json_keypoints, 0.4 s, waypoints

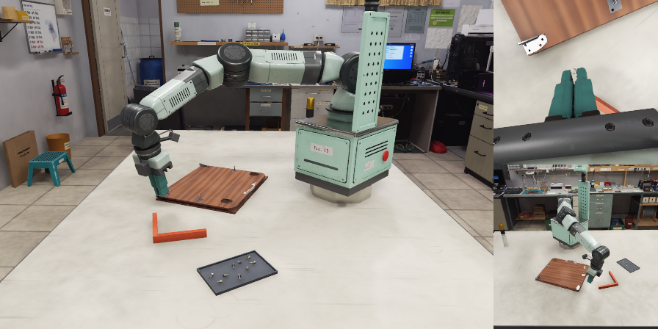R 277 495 64, 5 -25 -97, -97 -23 1, 6. Camera -596 1012 487, 67 -66 -33, -70 -72 1
{"arm": {"points": [270.8, 525.2, 180.2, 289.7, 497.7, 64.1, 264.0, 491.6, 64.4]}}

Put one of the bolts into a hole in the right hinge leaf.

{"arm": {"points": [315.5, 524.1, 168.3, 345.8, 488.4, 57.0, 320.8, 477.6, 57.0]}}
